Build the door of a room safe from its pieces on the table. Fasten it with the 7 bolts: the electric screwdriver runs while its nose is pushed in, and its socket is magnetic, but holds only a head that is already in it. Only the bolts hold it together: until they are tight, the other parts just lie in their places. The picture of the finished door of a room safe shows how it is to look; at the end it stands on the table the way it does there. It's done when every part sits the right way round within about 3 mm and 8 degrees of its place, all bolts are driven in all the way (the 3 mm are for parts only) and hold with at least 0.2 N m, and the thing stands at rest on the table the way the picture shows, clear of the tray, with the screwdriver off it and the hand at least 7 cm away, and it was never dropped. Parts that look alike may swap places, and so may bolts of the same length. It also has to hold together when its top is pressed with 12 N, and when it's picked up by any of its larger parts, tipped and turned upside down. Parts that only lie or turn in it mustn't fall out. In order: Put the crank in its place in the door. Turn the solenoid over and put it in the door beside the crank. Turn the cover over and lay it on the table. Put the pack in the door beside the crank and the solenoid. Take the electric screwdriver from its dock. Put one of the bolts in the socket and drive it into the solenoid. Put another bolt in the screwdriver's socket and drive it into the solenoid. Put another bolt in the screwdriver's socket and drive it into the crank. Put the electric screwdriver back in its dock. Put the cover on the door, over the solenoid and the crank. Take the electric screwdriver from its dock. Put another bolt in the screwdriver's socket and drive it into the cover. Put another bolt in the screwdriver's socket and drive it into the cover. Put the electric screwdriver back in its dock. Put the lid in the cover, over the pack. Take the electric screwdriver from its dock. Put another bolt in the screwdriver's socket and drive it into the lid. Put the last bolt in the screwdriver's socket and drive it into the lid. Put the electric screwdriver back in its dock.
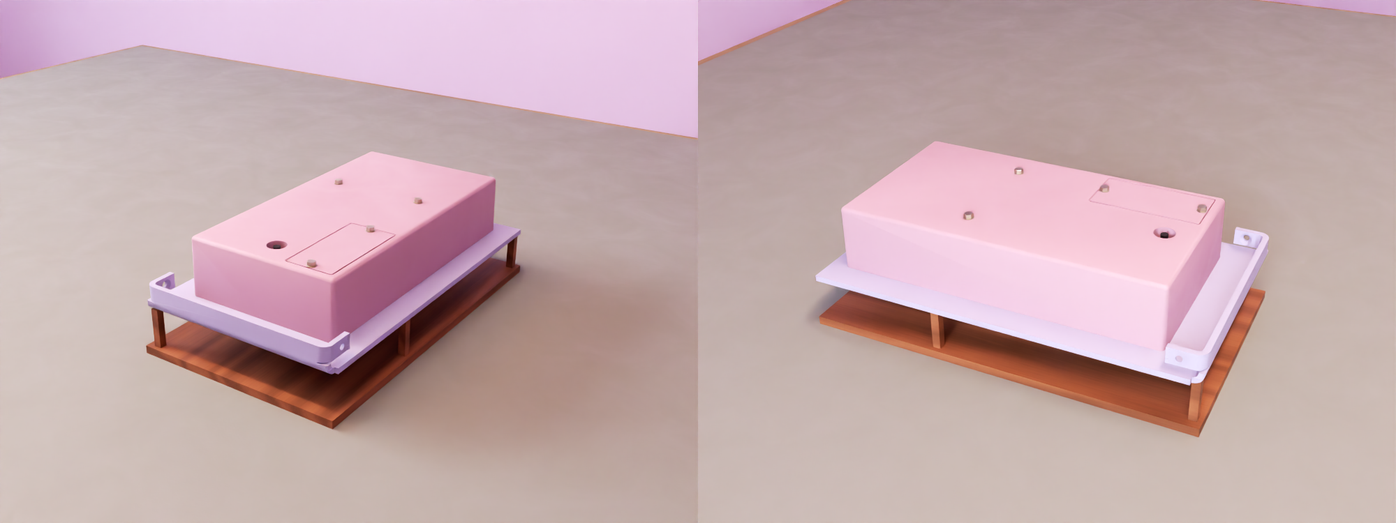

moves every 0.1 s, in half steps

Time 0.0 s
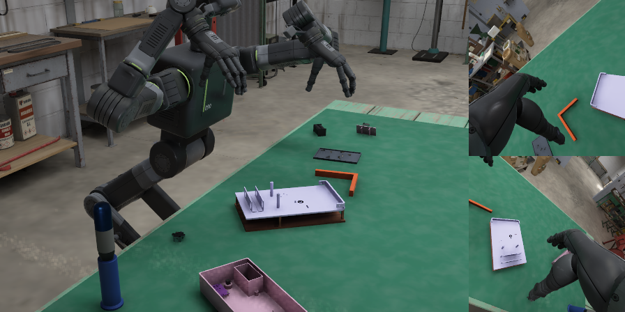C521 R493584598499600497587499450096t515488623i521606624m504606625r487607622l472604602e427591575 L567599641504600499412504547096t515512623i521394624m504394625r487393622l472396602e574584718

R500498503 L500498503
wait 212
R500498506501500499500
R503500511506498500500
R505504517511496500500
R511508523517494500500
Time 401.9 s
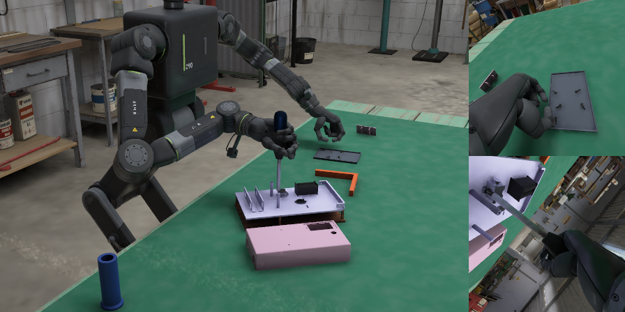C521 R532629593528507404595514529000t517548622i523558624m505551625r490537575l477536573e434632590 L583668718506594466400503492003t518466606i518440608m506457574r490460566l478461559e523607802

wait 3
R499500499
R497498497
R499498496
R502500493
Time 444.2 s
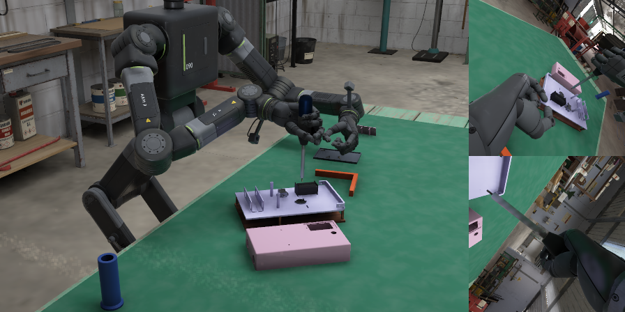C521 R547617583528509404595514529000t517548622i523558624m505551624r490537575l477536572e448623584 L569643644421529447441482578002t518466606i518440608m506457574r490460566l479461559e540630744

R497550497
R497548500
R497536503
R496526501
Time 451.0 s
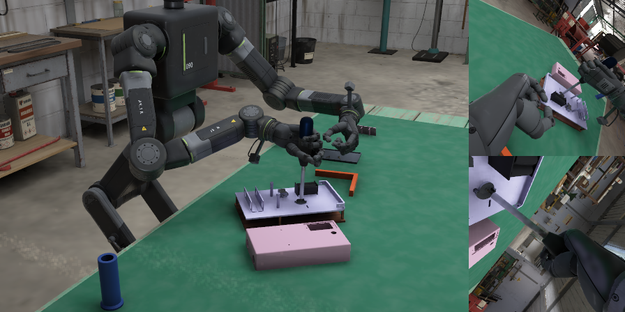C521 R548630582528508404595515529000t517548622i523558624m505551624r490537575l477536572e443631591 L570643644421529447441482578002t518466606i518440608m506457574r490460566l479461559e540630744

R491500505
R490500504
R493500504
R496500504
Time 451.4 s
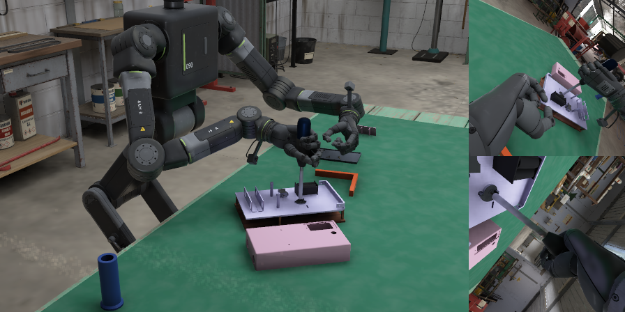C521 R546631583528507404595515529000t517548622i523558624m505551624r490537575l477536572e442632592 L570643644421529447441482578002t518466606i518440608m506457574r490460566l479461559e540630744

R500500503
R503500500
R506502497
R507502496 L499498501
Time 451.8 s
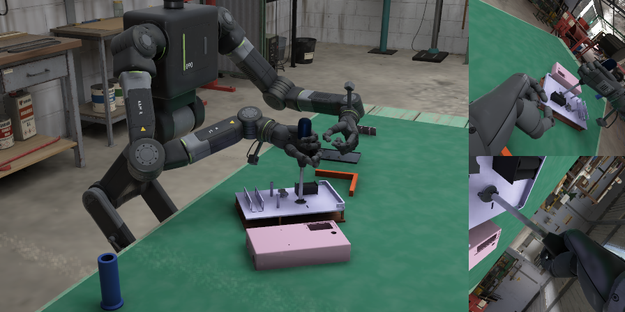C521 R547631583528508404595515529000t517548622i523558624m505551624r490537575l477536572e442632592 L570643644421529447441482578002t518466606i518440608m506457574r490460566l479461559e540630744

R504500496
R500498497
R496498498
R493496501
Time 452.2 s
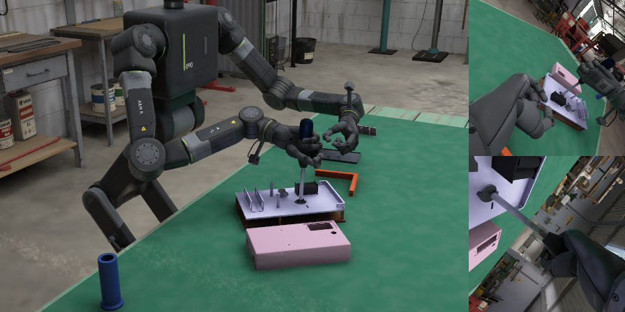C521 R547631582528509404595515529000t517548622i523558624m505551624r490537575l477536572e442631592 L570643644421529447441482578002t518466606i518440608m506457574r490460566l479461559e540630744

R490496504
R491496505
R493498504
hold
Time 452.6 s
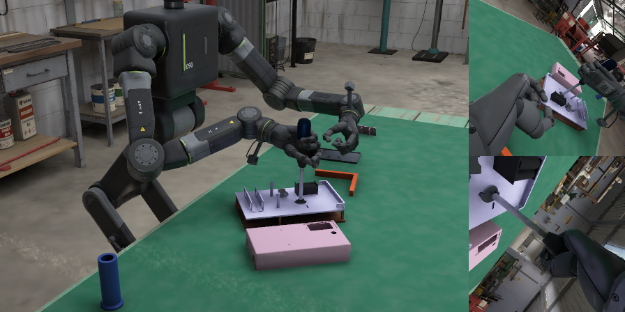C521 R546631583528508404595514529000t517548622i523558624m505551624r490537575l477536572e441632592 L570643644421529447441482578002t518466606i518440608m506457574r490460566l479461559e540630744

R499500501
R504500499
hold
R500498500
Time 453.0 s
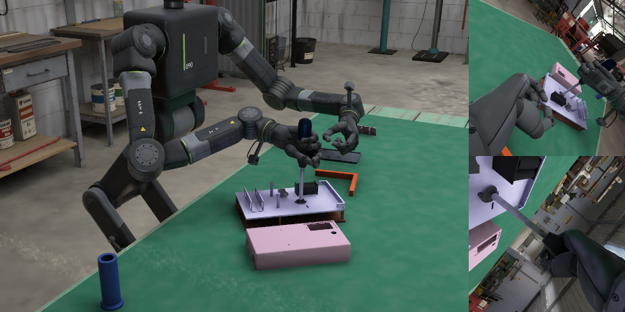C521 R547631583528508404595515529000t517548622i523558624m505551624r490537575l477536572e442632592 L570643644421529447441482578002t518466606i518440608m506457574r490460566l479461559e540630744

hold
hold
hold
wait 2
Re486556575
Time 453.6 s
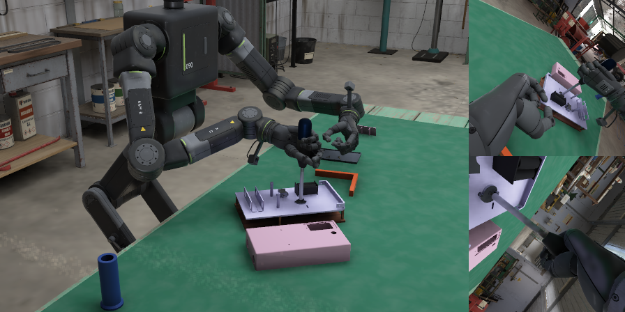C521 R547631583528508404595515529000t517548622i523558624m505551624r490537575l477536572e442632592 L570643644421529447441482578002t518466606i518440608m506457574r490460566l479461559e540630744

hold
R496498501
R499494501
R503496497
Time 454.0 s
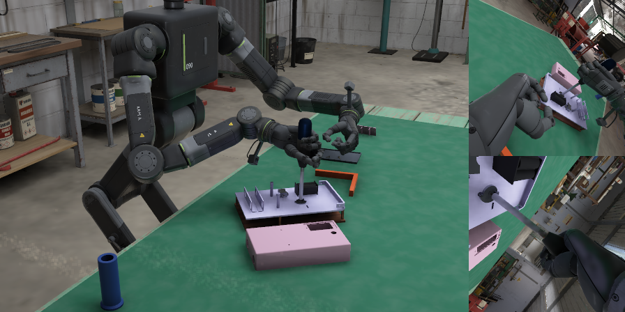C521 R547631583528508404595515529000t517548622i523558624m505551624r490537574l477536572e441639601 L570643644421529447441482578002t518466606i518440608m506457574r490460566l479461559e540630744

R504496496
R503498497
R499498501
R491498503
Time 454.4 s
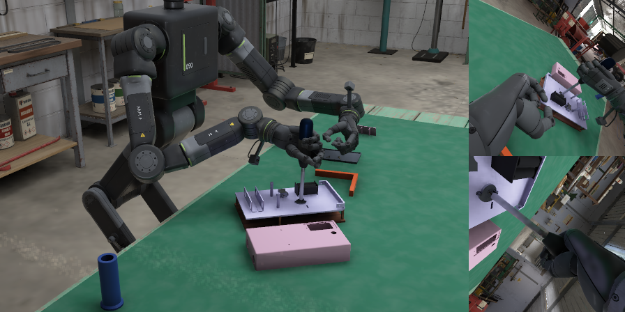C521 R547631583528508404595515529000t517548622i523558624m505551624r490537574l477536572e441639601 L570643644421529447441482578002t518466606i518440608m506457574r490460566l479461559e540630744

R487498501
R489498500
R496500501
R503500506
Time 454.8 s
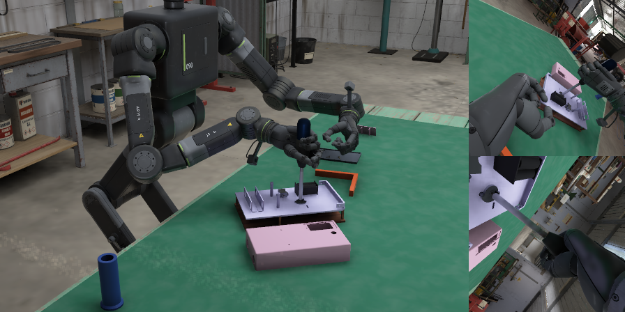C521 R546631583528508404595514529000t517548622i523558624m505551624r490537574l477536572e440639601 L570643644421529447441482578002t518466606i518440608m506457574r490460566l479461559e540630744

R507500507
R506498506
R501498501
R499498496
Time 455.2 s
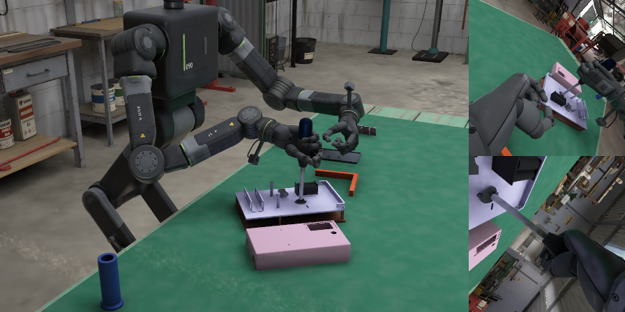C521 R547631583528508404595515529000t517548622i523558624m505551624r490537574l477536572e441639602 L569643644421529447441482578002t518466606i518440608m506457574r490460566l479461559e540630744

R497498491
hold
R497496497
R493496504499500499500
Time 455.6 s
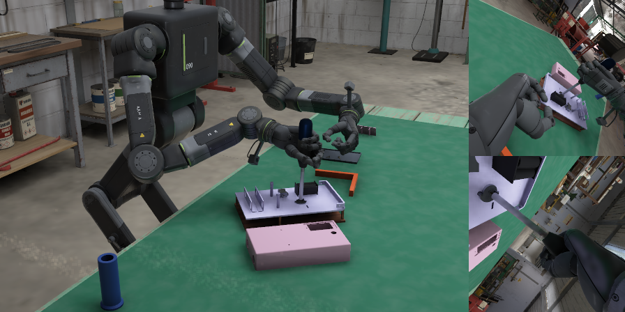C521 R547631582528508404595515529000t517548622i523558624m505551624r490537574l477536572e441639601 L570643644421529447441482578002t518466606i518440608m506457574r490460566l479461559e540630744

R491496508
hold
hold
R500498500
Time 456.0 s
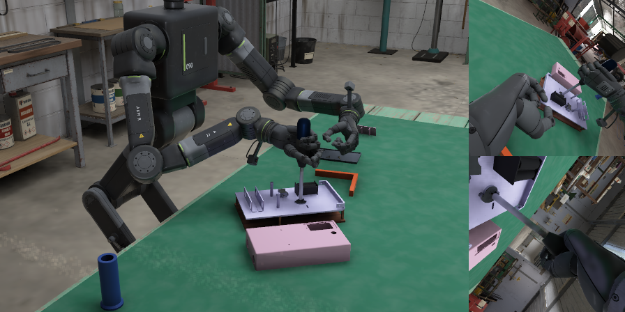C521 R546631583528507404595514529000t517548622i523558624m505551624r490537574l477536572e440639602 L570643644421529447441482578002t518466606i518440608m506457574r490460566l479461559e540630744

R501500499
R501500499
hold
R500498500
hold
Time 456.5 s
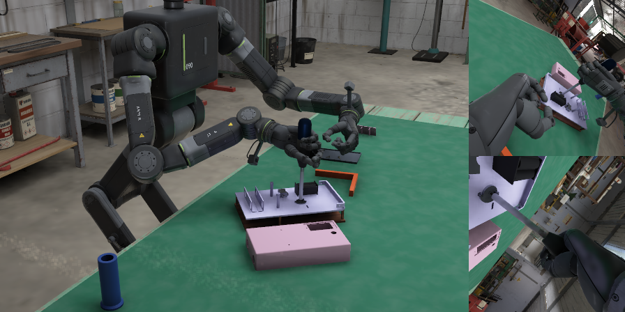C521 R547631583528508404595515529000t517548622i523558624m505551624r490537574l477536572e440639602 L569643644421529447441482578002t518466606i518440608m506457574r490460566l479461559e540630744

Re496528554
hold
R496500501
R497502500
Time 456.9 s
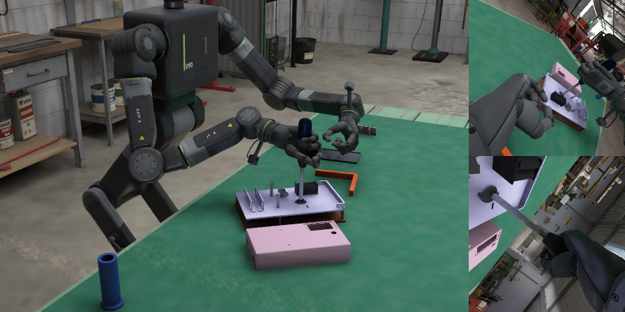C521 R547631583528508404595515529000t517548622i523558624m505551624r490537574l477536572e440642608 L570643644421529447441482578002t518466606i518440608m506457574r490460566l479461559e540630744

R499504499
hold
R499504499
hold
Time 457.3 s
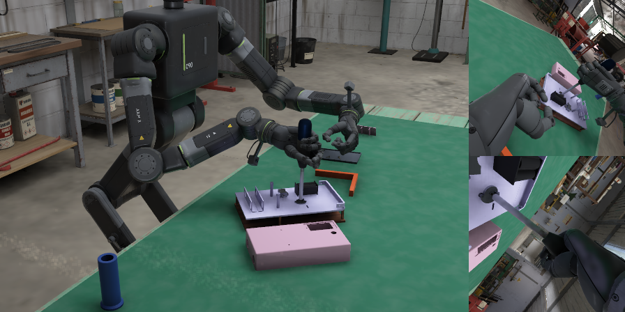C521 R547632583528508404595514529000t517548622i523558624m505551624r490537574l477536572e440642608 L569643644421529447441482578002t518466606i518440608m506457574r490460566l479461559e540630744

R499506499
hold
hold
hold
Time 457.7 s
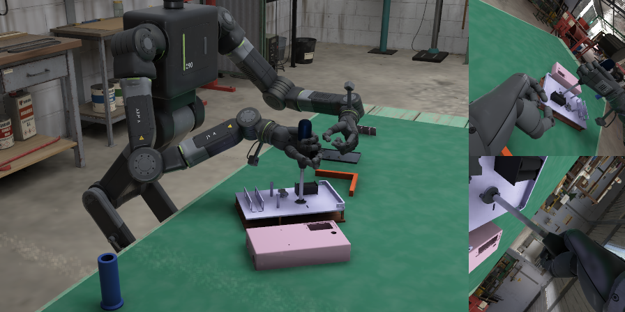C521 R547632583528508404595514529000t517548622i523558624m505551624r490537574l477536572e440642608 L569643644421529447441482578002t518466606i518440608m506457574r490460566l479461559e540630744

R499504501
hold
hold
hold
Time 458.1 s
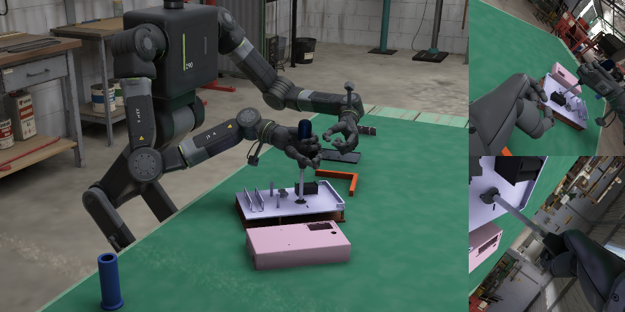C521 R547632583528508404595514529000t517548622i523558624m505551624r490537574l477536572e440642608 L569643644421529447441482578002t518466606i518440608m506457574r490460566l479461559e540630744

hold
R500506500
hold
hold
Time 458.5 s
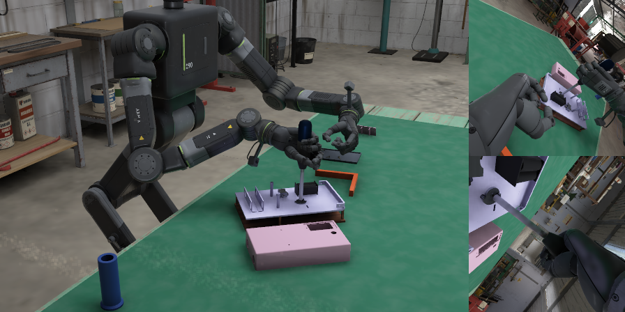C521 R547633583528508404595514529000t517548622i523558624m505551624r490537574l477536572e440642609 L569643644421529447441482578002t518466606i518440608m506457574r490460566l479461559e540630744

hold
hold
R497504500
hold
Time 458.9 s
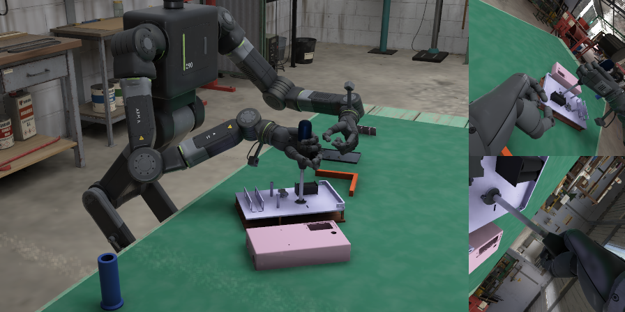C521 R547633583528508404595514529000t517548622i523558624m505551624r490537574l477536572e440642608 L569643644421529447441482578002t518466606i518440608m506457574r490460566l479461559e540630744

Rt500505498
R500504500
hold
R500506500
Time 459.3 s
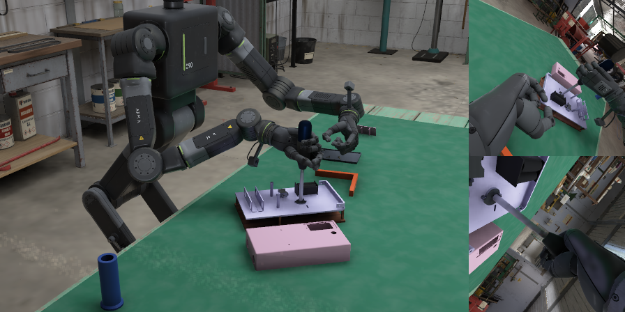C521 R547633583528508404595514529000t517548622i523558624m505551624r490537574l477536572e440642609 L569643644421529447441482578002t518466606i518440608m506457574r490460566l479461559e540630744

hold
hold
hold
hold
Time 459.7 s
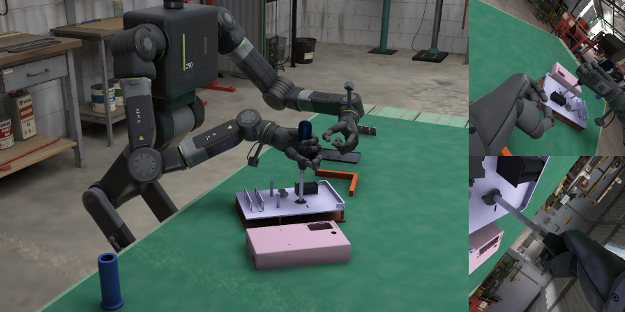C521 R547633583528508404595514529000t517548622i523558624m505551624r490537574l477536572e440642609 L569643644421529447441482578002t518466606i518440608m506457574r490460566l479461559e540630744

hold
hold
R497506500
hold
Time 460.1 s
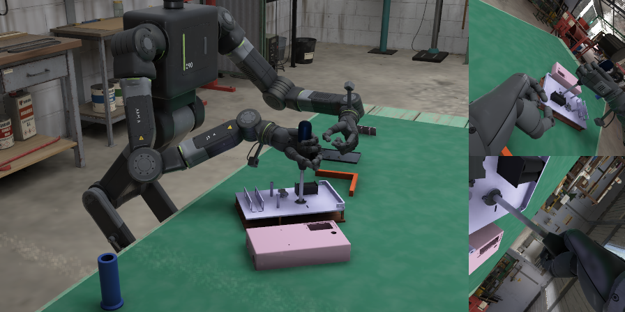C521 R547633583528508404595514529000t517548622i523558624m505551624r490537574l477536572e439643609 L569643644421529447441482578002t518466606i518440608m506457574r490460566l479461559e540630744

hold
hold
R500504500
hold
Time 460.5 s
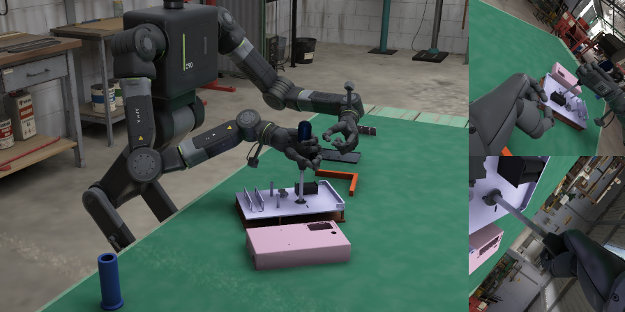C521 R547633583528508404595514529000t517548622i523558624m505551624r490537575l477536572e439642609 L569643644421529447441482578002t518466606i518440608m506457574r490460566l479461559e540630744

Rt499505498
hold
hold
Re499524554
R497500500
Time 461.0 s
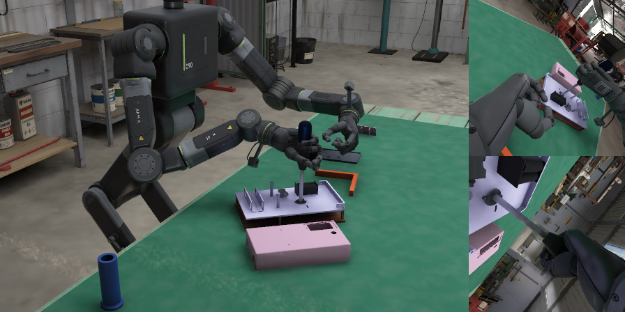C521 R547633583528508404595514529000t517548622i523558624m505551624r490537575l477536572e440644611 L569643644421529447441482578002t518466606i518440608m506457574r490460566l479461559e540630744

R496496501
R497486500
R497482500
R497480500
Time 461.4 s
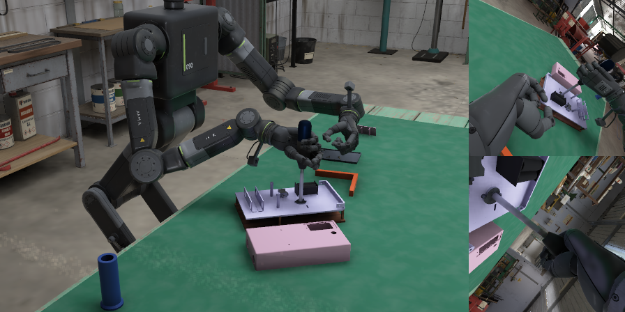C521 R547632583528508404595515529000t517548622i523558624m505551624r490537575l477536572e440645615 L570643644421529447441482578002t518466606i518440608m506457574r490460566l479461559e540630744

R497482500
hold
hold
hold
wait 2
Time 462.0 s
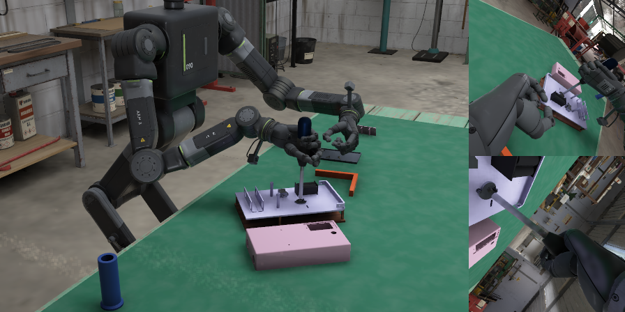C521 R547630582528507404595515529000t517548622i523558624m505551624r490537575l477536572e440645614 L570643644421529447441482578002t518466606i518440608m506457574r490460566l479461559e540630744

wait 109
Lt500501501i500499502
Lt500507508i499491510m499499506r500500503l500501501
Lt500523517i498476517m498490530r499499523l501503512
Lt499536517i501462515m497462548r497476550l499493536
Lt498537509i501466506m498447543r495443552l495463547
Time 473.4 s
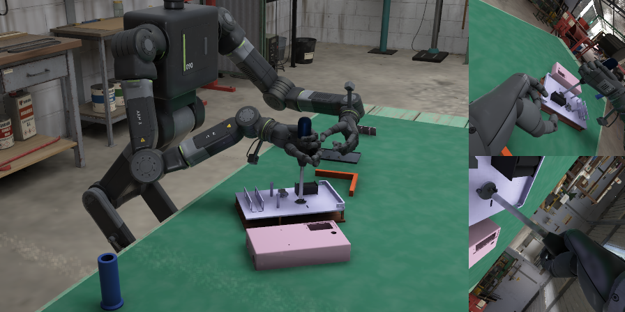C521 R547630582528507404595515529000t517548622i523558624m505551624r490537575l477536572e440645614 L570643644421529447441482578040t518486623i516415626m505448604r489459590l480464574e540630744

Lt498525501i505482500m499449522r499440532l491435530
Lt498512498i503493498m501470504r500457508l493443508
Lm501485499r502481498l498467494
Li501497499r500491498
